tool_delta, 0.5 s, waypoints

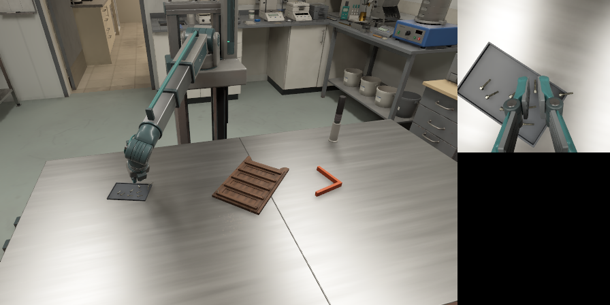R -352 721 920, -29 84 47, 85 -1 53, 10. Base. Camera 773, 0 55 84, 100 0 0

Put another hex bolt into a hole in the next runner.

R482499528499500501500 B500500500
